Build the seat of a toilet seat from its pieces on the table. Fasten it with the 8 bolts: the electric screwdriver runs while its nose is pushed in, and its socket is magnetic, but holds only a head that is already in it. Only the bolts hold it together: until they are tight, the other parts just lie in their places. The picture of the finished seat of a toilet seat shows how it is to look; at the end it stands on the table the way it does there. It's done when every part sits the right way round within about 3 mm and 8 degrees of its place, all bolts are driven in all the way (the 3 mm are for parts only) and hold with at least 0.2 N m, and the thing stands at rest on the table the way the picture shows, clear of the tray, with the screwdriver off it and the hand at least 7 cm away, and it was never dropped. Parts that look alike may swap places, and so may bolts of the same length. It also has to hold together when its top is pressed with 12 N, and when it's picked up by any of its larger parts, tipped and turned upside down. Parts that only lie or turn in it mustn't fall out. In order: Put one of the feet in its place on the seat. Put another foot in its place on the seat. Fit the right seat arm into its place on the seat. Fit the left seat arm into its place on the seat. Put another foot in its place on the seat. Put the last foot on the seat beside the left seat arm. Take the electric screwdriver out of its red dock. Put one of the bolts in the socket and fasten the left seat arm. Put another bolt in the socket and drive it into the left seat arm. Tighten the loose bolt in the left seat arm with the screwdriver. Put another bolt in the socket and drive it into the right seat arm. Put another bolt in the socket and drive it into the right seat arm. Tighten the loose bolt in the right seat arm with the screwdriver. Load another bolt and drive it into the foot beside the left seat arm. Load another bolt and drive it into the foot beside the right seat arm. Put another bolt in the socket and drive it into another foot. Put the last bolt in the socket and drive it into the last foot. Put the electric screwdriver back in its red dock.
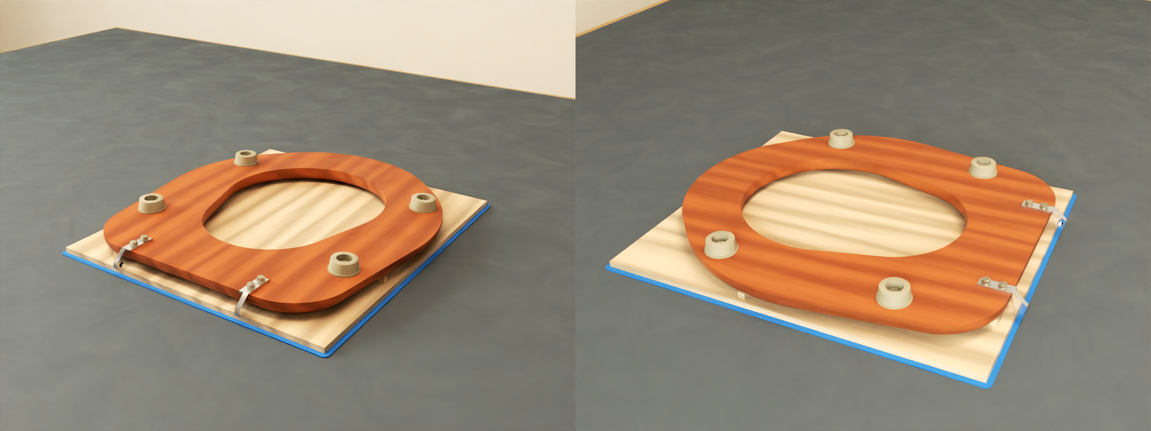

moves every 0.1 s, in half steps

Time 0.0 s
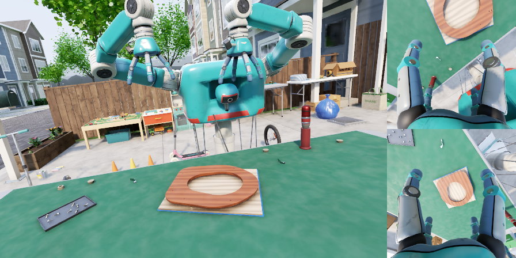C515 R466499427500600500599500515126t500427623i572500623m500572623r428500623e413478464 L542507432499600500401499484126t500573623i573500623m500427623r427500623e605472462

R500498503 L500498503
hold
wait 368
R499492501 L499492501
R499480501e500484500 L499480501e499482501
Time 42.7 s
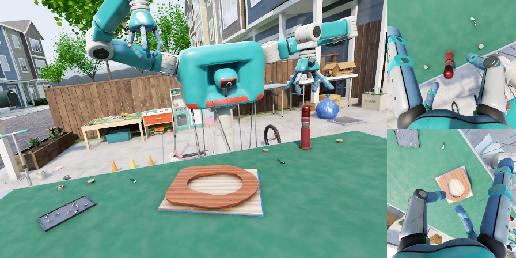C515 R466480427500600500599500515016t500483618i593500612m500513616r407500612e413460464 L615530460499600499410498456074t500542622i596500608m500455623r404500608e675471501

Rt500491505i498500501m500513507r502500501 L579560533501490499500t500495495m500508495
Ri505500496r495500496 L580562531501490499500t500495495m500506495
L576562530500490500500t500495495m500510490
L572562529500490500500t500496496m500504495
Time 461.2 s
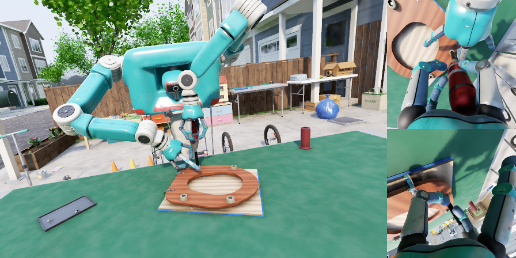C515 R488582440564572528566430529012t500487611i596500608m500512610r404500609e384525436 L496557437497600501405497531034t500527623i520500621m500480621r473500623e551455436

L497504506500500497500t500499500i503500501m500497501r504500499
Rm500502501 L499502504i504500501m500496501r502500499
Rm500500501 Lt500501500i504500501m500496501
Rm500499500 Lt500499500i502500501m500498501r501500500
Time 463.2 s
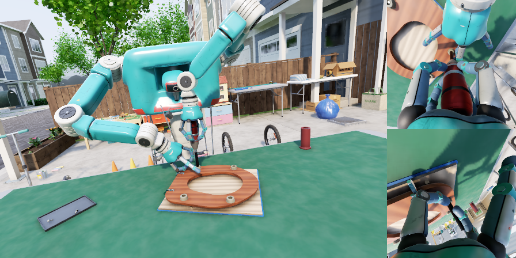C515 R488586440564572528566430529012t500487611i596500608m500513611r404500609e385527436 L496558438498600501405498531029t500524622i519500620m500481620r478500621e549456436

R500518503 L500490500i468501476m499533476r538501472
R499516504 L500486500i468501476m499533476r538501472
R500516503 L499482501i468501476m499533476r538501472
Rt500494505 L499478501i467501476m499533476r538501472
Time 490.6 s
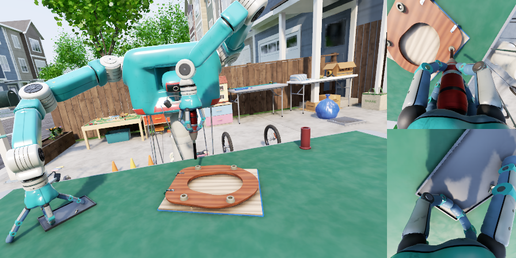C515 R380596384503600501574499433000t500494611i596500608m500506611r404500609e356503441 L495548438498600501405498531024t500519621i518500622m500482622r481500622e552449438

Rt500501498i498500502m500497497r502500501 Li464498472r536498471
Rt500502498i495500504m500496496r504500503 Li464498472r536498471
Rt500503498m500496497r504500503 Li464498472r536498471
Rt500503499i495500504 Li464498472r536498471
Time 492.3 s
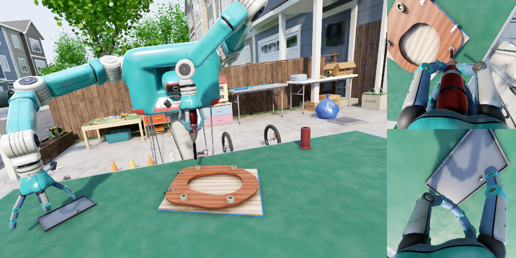C515 R380585384503600501574499433000t500495610i578500621m500505610r420500620e353497442 L495548438499600501405498531024t500519621i518500622m500482622r481500622e552449438

Ri504500498r498500499 Li464498472r536498471
R499496501i506500497r496500498 Li464498472r536498471
Li464498472r536498471
Ri503500498r497500498 Li464498472r536498471
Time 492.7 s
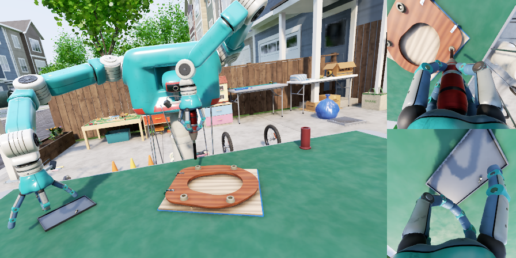C515 R379585384503600502574499433000t500495610i582500619m500505610r418500619e353495442 L495548438499600501405498531024t500519621i518500622m500482622r481500622e552449438

Li464498472r536498471
Li464498472r536498471
Li464498472r536498471
R501494501500496500500i501500500r499500500 L499494501499496501500i464498472r536498471
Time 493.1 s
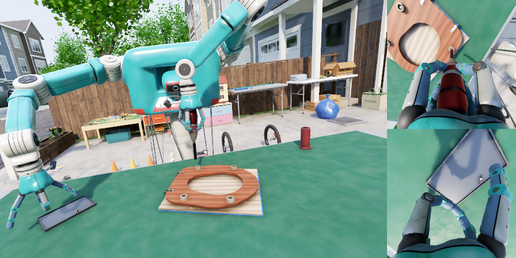C515 R379585384503600502574499433000t500495610i584500617m500504610r416500617e353495442 L495548438499600501405498531024t500519621i518500622m500482622r481500622e552449438

R504488504500488497500 L497492497500488503500i464498472r536498471
R512478508500476492500t500503499 L495488490502476507500i464498472r536498471
R523468511500458486500 L494484480503460514500i464498472r536498471
R536462514498442482500 L493480472505444518500i464498472r536498471
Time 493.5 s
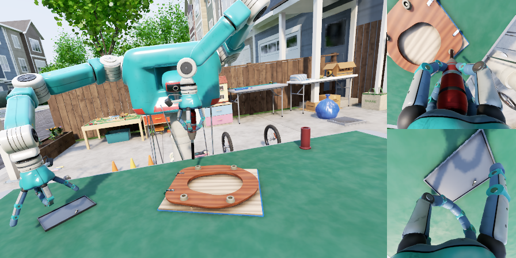C515 R382581385508600503586494449000t500495610i585500617m500504610r415500617e351494443 L494546435492600501401492513024t500519621i518500622m500482622r481500622e555449438

R546456518495430476500 L490476466511430521500i464498472r536498471e533500506
R555456524491422472500t500503498m500495497 L487474461513422524500i464498472r536498471
R557462526486420471500 L487476458518422525500i464498472m499537469r536498471
R562468528484420471500 L487476458521422525500i464498472m499537469r536498471
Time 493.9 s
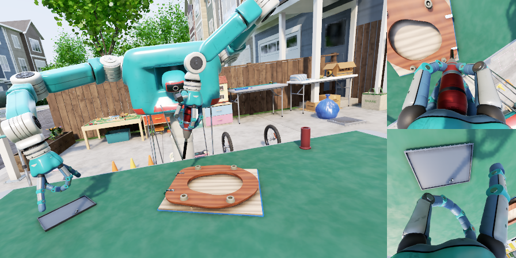C515 R393573389523597505597477496000t500496610i585500617m500504611r415500617e348492446 L491543428477597502409479464024t500519621i518500622m500482622r481500622e563450439

R566472526481420471500 L487476458526422525500i464498472r536498471
R566474526476422470500 L485476458530424523500i464498472r536498471
R567476528473424467500 L483476457533426523500i464498472r536498471
R570476530469424466500 L483474457536426523500i464498472r536498471
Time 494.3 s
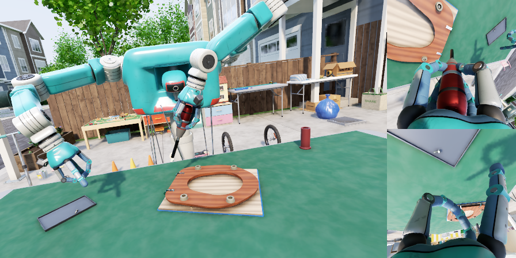C515 R410567395543590509569461561000t500496611i585500617m500504611r415500617e348494447 L487538417455589503456481412024t500519621i518500622m500482622r481500622e569455440

R570478530465426467500 L485476458542430523500i464498472r536498471
R570482530461428466500 L483476459545432523500i464498472r536498471
R572490529459432464500 L480478460547434523500i464498472r536498471
R567498528459438467500 L479480461549438521500i464498472r536498471
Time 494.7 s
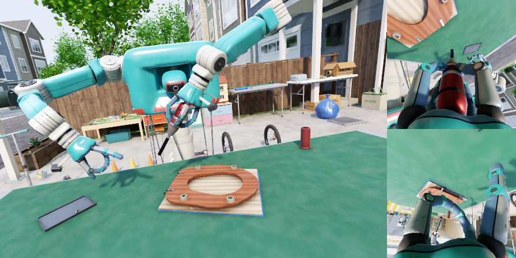C515 R426564402559580513516473595000t500496611i585500617m500504611r415500617e349500448 L483533407439579504508512401024t500519621i518500622m500482622r481500622e572462439

R560506524462446470500 L475486468549444521500i464498472r536498471
R550510520468456476500 L470492477544452520500i464498472m499537469r536498471
R536512514477472484500 L460504490534464513500i464498472r536498471
R522510509486484489500 L456514503523476508500i464498472r536498471
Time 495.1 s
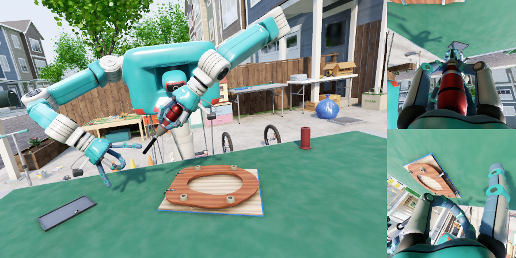C515 R437566406568572515481497598000t500496611i585500617m500504611r415500617e352509448 L475532401427568504538546420024t500519621i518500622m500482622r481500622e569468437

R509506505 L458520513510490504500i464498472r536498471
L467520518503496503500i464498472r536498471
R500498503 L476514516i464498472r536498471
L488504510i464498472r536498471
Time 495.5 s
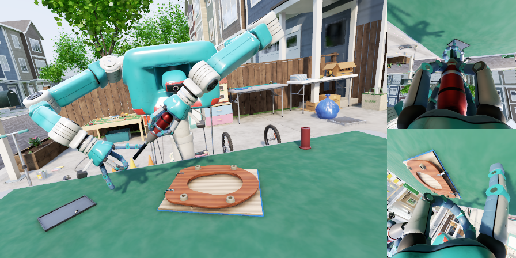C515 R439567406569571516478500598000t500496611i585500617m500504611r415500617e353510448 L468537404425566504541551425024t500519621i518500622m500482622r481500622e564472435

L495498506i464498472r536498471
Li464498472r536498471
Li464498472r536498471
Li464498472r536498471
Li464498472r536498471
Li464498472r536498471
Li464498472r536498471
Li464498472r536498471
Li464498472r536498471
Li464498472r536498471
Li464498472r536498471
Li464498472r536498471
Li464498472r536498471
Li464498472r536498471
Li464498472r536498471
Li464498472r536498471
L497498503497502500500i464497472r536498471
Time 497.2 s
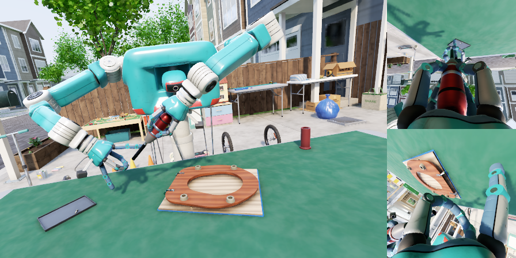C515 R439567406569571516478500598000t500496611i585500617m500504611r415500617e353510448 L467538404425566504541551425024t500519621i518500622m500482622r481500622e564472435

L494502503494506500500i464497472r536497471
L489506503489512500500i464497472r536497471
L486508503483516501500i464497472r536497471
L485510505483516501500i464497472r536497471
